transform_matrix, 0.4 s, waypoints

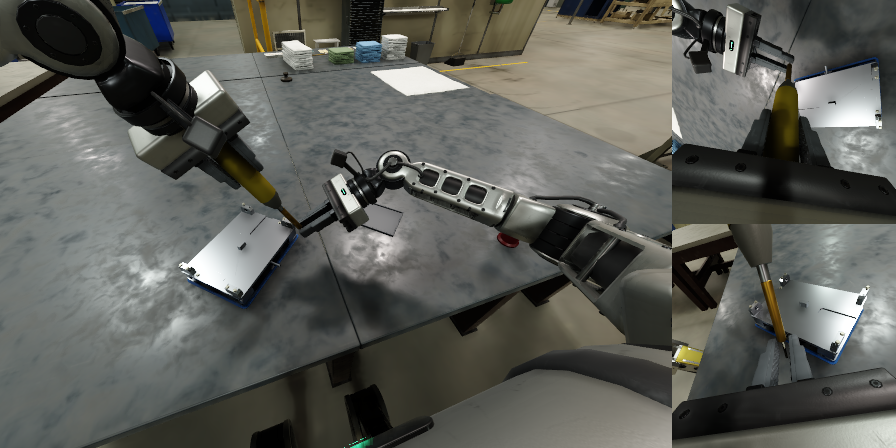R 444 -65 105, -1 88 -47, 100 1 0, 14. L 443 15 258, 31 -35 -88, -18 89 -42, 34. Base. Head -18 47. Camera 116 -25 461, 65 -21 -73, -31 -95 0
right matrix: -0.005 1.000 -0.005 0.444 0.468 0.007 0.884 -0.065 0.884 0.002 -0.468 0.105; gripper: 0.014
left matrix: -0.934 -0.181 0.308 0.443 -0.288 0.891 -0.352 0.015 -0.211 -0.417 -0.884 0.258; gripper: 0.034
base: 0.000 0.000 0.000
head: -0.317 0.818

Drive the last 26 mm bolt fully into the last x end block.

right matrix: -0.004 1.000 -0.005 0.444 0.470 0.007 0.883 -0.067 0.883 0.001 -0.470 0.103; gripper: 0.013
left matrix: -0.933 -0.180 0.310 0.444 -0.288 0.891 -0.350 0.015 -0.214 -0.416 -0.884 0.259; gripper: 0.000
head: -0.316 0.818
